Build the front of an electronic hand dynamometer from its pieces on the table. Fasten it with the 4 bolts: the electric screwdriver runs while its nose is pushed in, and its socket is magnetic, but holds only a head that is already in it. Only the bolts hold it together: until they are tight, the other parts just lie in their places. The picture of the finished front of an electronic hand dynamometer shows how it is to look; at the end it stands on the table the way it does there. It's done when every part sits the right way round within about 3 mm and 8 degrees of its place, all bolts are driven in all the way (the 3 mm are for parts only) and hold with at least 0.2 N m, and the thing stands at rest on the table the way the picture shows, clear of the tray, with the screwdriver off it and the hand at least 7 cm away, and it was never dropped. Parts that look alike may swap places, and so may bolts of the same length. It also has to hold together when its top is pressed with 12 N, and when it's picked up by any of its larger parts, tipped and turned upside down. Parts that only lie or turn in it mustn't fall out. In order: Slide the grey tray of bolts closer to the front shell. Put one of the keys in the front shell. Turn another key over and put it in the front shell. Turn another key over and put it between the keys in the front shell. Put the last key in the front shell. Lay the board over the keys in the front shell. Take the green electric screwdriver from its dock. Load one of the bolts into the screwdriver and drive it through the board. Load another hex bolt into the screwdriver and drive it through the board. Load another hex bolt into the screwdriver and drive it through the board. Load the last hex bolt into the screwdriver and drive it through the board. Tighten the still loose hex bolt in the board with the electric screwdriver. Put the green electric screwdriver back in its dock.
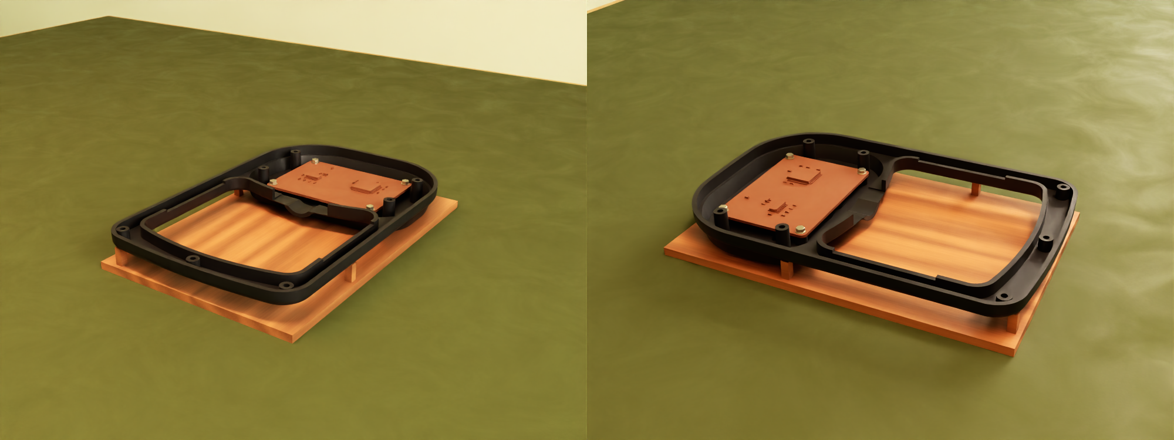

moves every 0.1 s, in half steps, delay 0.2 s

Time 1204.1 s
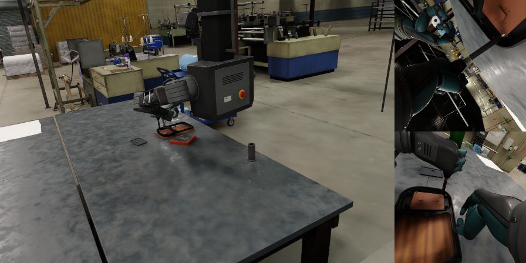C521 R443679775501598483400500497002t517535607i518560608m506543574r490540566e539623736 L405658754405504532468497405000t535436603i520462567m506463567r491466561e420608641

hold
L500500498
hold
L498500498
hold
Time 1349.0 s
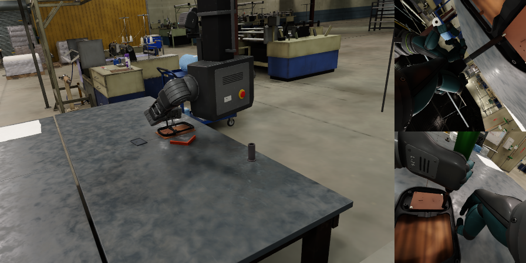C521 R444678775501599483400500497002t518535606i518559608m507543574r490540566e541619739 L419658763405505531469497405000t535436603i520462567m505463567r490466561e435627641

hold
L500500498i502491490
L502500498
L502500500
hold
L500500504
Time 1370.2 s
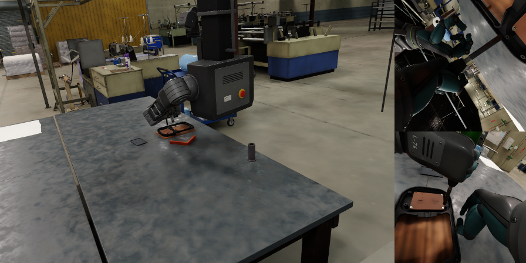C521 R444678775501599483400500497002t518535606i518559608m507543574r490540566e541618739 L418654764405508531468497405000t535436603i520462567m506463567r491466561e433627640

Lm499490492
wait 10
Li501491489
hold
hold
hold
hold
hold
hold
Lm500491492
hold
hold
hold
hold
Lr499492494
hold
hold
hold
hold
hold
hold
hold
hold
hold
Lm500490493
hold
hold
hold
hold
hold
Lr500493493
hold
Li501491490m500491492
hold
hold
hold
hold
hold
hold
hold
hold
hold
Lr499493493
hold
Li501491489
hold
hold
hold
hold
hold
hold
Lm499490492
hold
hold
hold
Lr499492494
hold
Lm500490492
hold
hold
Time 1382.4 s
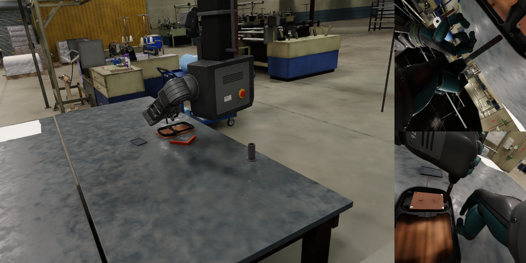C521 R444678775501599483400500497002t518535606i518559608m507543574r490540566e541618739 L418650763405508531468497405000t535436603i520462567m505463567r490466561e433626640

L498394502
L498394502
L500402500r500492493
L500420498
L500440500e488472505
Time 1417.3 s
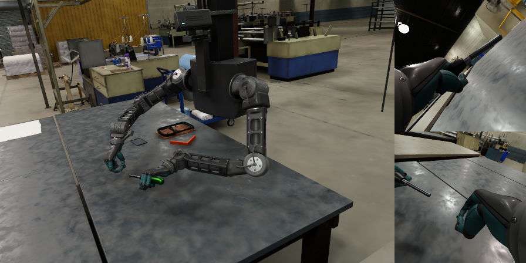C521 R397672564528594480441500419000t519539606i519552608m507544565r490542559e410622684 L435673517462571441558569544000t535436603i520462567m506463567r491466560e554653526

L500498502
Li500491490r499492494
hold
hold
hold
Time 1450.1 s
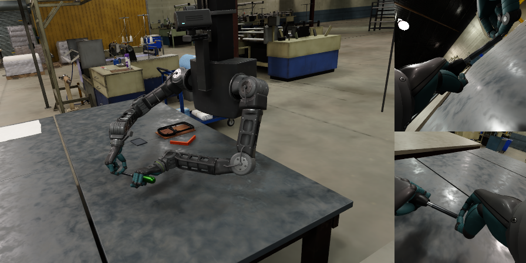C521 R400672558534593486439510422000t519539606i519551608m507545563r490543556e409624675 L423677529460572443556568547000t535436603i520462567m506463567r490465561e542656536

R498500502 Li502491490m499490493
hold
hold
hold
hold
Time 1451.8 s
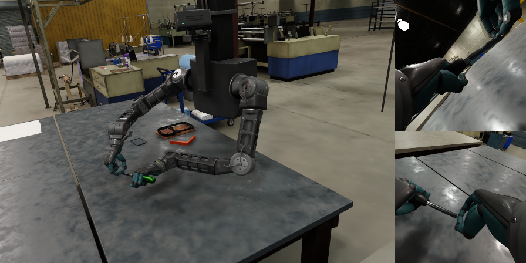C521 R400672559534593487439512422000t519538606i519553608m507545563r490543556e409623675 L423677529461572443556568547000t535436603i520462567m505463567r490465561e542656536

Ri500502500m500498507r500499505
Rm499499507r500499505
Rm499500505r500499505
Rm500500502r500499504 Lr500492493
Rm500501502
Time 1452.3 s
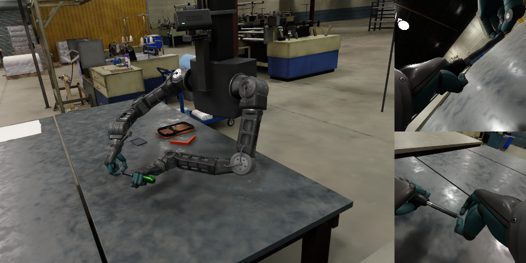C521 R400672559534593487439512422002t518535606i518559608m507543570r490542562e409623675 L423677529460572443556568547000t535436603i520462567m505463567r490465561e542656536

Li501491489m501490492
hold
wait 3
Lm500490492
hold
Li502491490m499490493
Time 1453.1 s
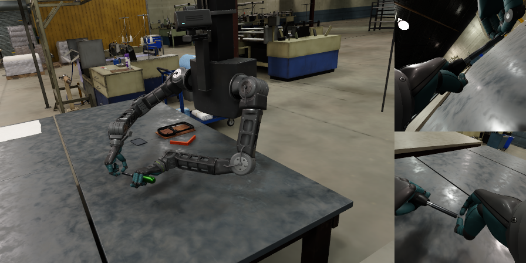C521 R400672559534593487439512422002t518535606i519559608m506544574r490541565e409623675 L423677529460572443556568547000t535436603i520462567m506463567r491465561e542656536

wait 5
Li501491489
hold
Lm500491492
hold
hold
Lr499492494
Li500491490
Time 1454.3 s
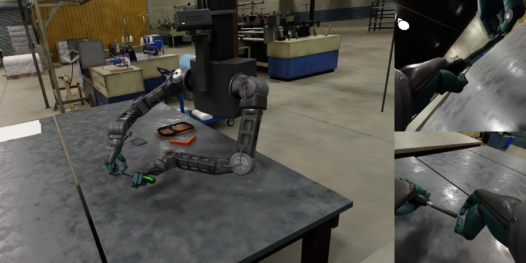C521 R400672559534593487439512422002t518535606i519559608m506544574r490541565e409623675 L423677529460572443556568547000t535436603i520462567m505463567r491465560e542656536

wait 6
Li501491489
hold
hold
hold
hold
Lr499493493
hold
Li502491489
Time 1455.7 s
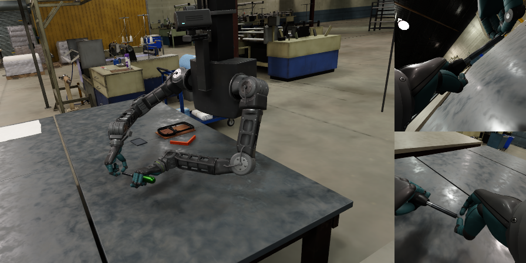C521 R400672559534593487439512422002t518535606i519559608m506544574r490541565e409623675 L423677529460572443556568547000t535436603i520462567m505463567r490465561e542656536

hold
hold
hold
Lm500490493
hold
hold
Li501491490
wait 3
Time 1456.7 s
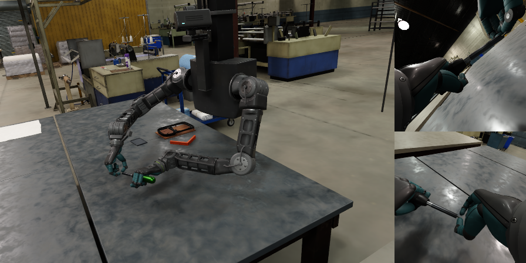C521 R400672559534593487439512422002t518535606i519559608m506544574r490541565e409623675 L423677529460572443556568547000t535436603i520462567m506463567r490466560e542656536

Lr500492494
hold
hold
Li500491489
hold
Lm500491492
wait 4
Li501491489r499493493
hold
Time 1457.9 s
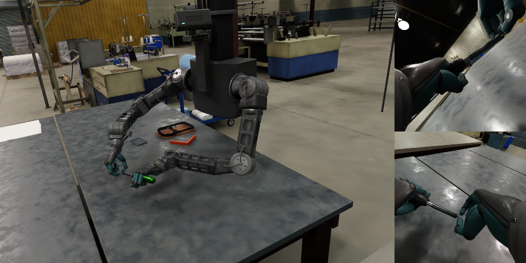C521 R400672559534593487439512422002t518535606i519559608m506544574r490541565e409623675 L423677529460572443556568547000t535436603i520462567m506463567r491465561e542656536

hold
hold
hold
hold
Lm499490492
Li502491490
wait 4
Lm500490492
hold
Li501491490
hold
hold
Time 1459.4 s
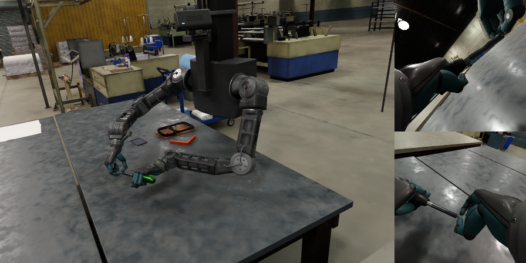C521 R400672559534593487439512422002t518535606i519559608m506544574r490541565e409623675 L423677529460572443556568547000t535436603i520462567m505463567r490465561e542656536

hold
hold
hold
hold
Lm500490492
hold
Li500491490
hold
Lr500492494
hold
hold
hold
hold
Li501491489m501490493
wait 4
Lm499491492
Lr499493493
L504498496i502491489
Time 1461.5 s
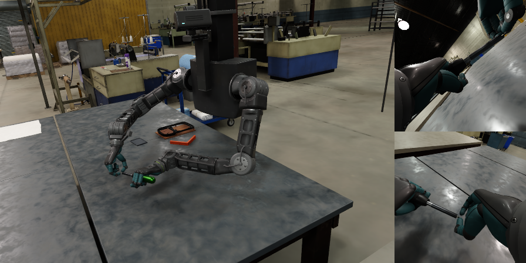C521 R400672559534593487439512422002t518535606i519559608m506544574r490541565e409623675 L423677529460572443556568547000t535436603i520462567m506463567r491465561e542656536

L510496492
L515496489
L515494487
L521492483e519496481
L527492475
L529492473i501491490
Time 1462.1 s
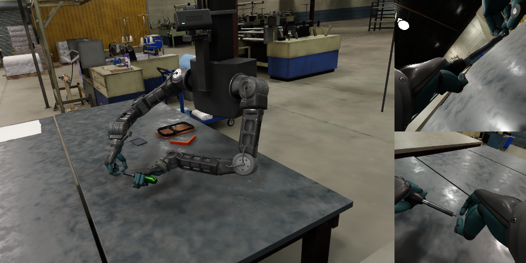C521 R400672559534593487439512422002t518535606i519559608m506544574r490541565e409623675 L425677527460572443556568547000t535436603i520462567m505463567r491466560e545656534

L525494479
L515496489
hold
hold
hold
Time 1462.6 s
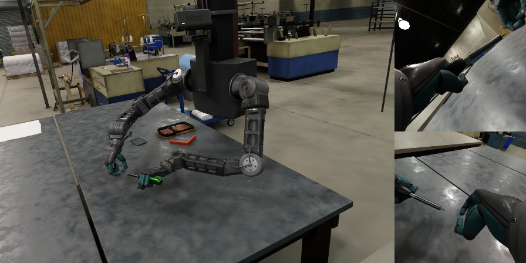C521 R400672559534593487439512422002t518535606i519559608m506544574r490541565e409624675 L431675522460572443556568547000t535436603i520462567m505463567r491466560e551655530

L500500500
hold
Li500491490
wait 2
B500500499
B499500493
B498501485
Lr499492494 B496501477
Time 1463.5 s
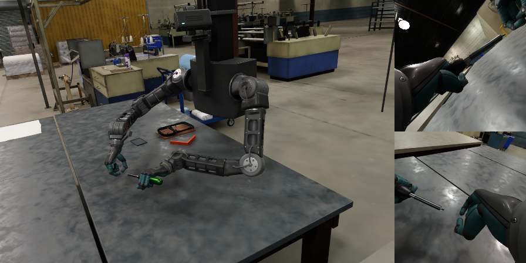C521 R400672559534593487439512422002t518535606i519559608m506544574r490541565e409624675 L431676522460572443556568547000t535436603i520462567m505463567r490465560e551655530

Li501491490 B495501469
B494501461
Lm501490493 B493501453
B491501446
B489501439
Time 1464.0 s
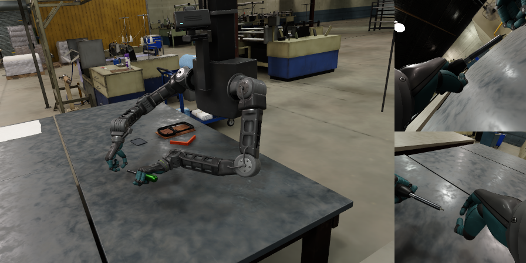C521 R397672572533593484432512428002t518535606i519559608m506544574r490541565e416624687 L425676532455572447560568542000t535436603i520462567m505463567r490465561e544655529

Li502491489 B488500434
B487500429
B486499424
Lm499491492 B486498420
B485498418
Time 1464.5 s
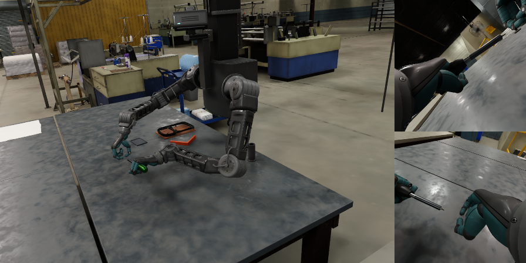C521 R394672605528593477417512445002t518535606i519559608m506544574r490541565e439624713 L412676560445572458568568527000t535436603i520462567m506463567r490465561e528655530

B484497416
Li501491489r500493493 B484495414
B485494414
L500498502502500500500 B485493414
B486492416
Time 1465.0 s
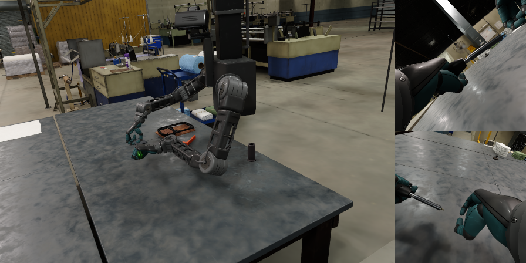C521 R402672651520593469405512472002t518535606i519559608m506544574r490541565e477624741 L406676603435572476573568506000t535436603i520462567m505463567r490465561e508655540

B486492418
B487492421
B489491424
B491491428
Li500491490 B492492434
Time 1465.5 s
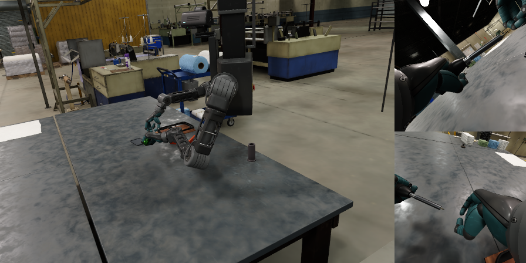C521 R423672695510593465401512502002t518535606i519559608m506544574r490541565e521624759 L412676648430572497571569484000t535436603i520462567m505463567r491465560e490655558

B493493440
B494493446
B495494453
B496495461
B497496469
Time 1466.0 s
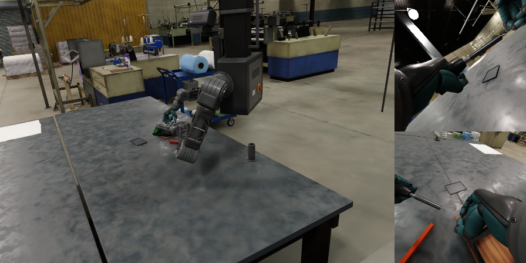C521 R446672725502593463404512525002t518535606i519559608m506544574r490541565e556624764 L425676682432572513566568468000t535436603i520462567m505463567r491465560e480655576

B498496477
B499498485
Li501491490r499492494 B500499493
hold
hold
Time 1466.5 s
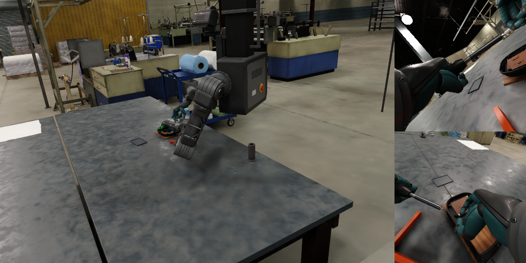C521 R459672738498593463407512535002t518535606i519559608m506544574r490541565e572624764 L433676697433572521562569461000t535436603i520462567m505463567r491465560e476655585

hold
hold
hold
Li502491490
hold
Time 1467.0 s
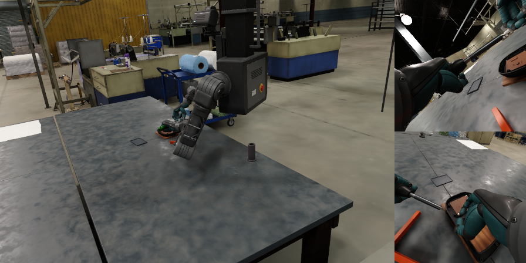C521 R459672738498593463407512535002t518535606i519559608m506544574r490541565e572624764 L433676697434572521562568461000t535436603i520462567m505463567r490465561e476655585

Lm501490493
hold
hold
hold
hold
Lm499490492
Li501491489
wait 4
Li500491489r499493493
hold
hold
hold
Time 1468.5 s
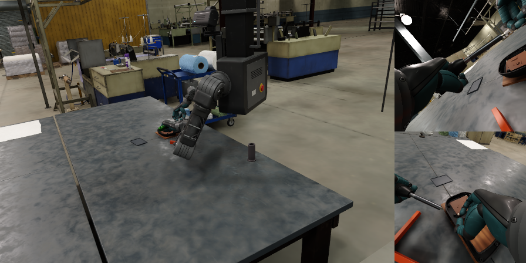C521 R459672738498593463407512535002t518535606i519559608m506544574r490541565e572624765 L433676697434572521562568461000t535436603i520462567m505463567r490465561e476655585

hold
hold
hold
Li501491490
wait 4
Li502491490
Lr500492493
hold
R500500504 L498496504496502502500
R500502510502502500500 L496490510490502506500
R497502516504502500500 L493484518481504511500
R499504520504502500500 L493480526475506515500
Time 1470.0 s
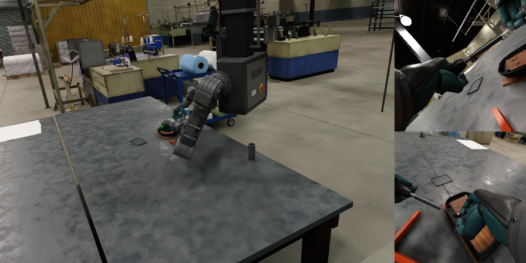C521 R459672738498593463407512535002t518535606i519559608m506544574r490541565e573624765 L432675698433571520560568459000t535436603i520462567m505463567r491465560e476655586

R499504524506502500500 L491476530471508517500
R499506526506504502500 L489476531471508519500i501491489
R497506524506504502500 L489476531471508519500m500491492
R499506524506502500500 L489476531471508519500
R499506524506502500500 L489476529469508519500e475480531
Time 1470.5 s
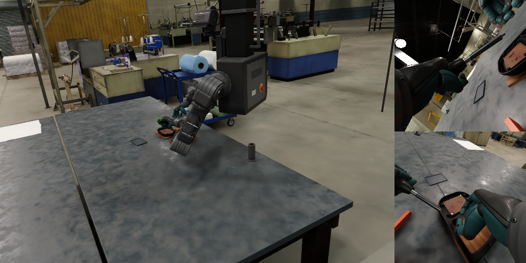C521 R459673744496594467408510538002t518535606i519559608m506544574r490541565e573623765 L430671703424565509549566443000t535436603i520462567m505463567r491465560e472653593

R499506526506504500500 L489478531469510519500r499492494
R499506524504504500500 L489476531471510519500i500491490
R499506524504502500500 L489478529471508517500
R497506526506502502500 L489476527471508517500
R497504526506504502500 L487476529471508519500
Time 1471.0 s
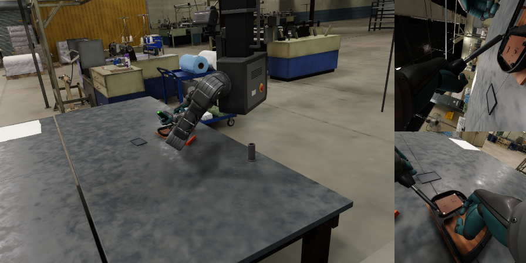C521 R458675750495596472409507541002t518535606i519559608m506544574r490541565e573623765 L426664712413549499531553421000t535436603i520462567m505463567r491465561e466648601

R497504524506504500500 L487478529471508519500m500490493
R499506524506504500500 L487478529469508519500
R499506524506502500500 L489478529469508519500
R499506524506502500500 L489480527471508519500i501491490
R499504522506504500500 L487480525471508517500e481474521
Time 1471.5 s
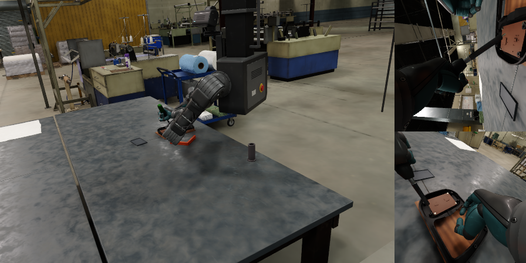C521 R458677757494597477410504544002t518535606i519559608m506544574r490541565e574623765 L422657719405532494517533407000t535436603i520462567m505463567r490465561e463644608

R497504522 L487480525471508517500
R497506524504502502500 L489482524471508519500
R499506526506502502500 L491488522471510517500
R501504522506504500500 L491496522473508515500
R497502516504504500500 L489504524479506511500
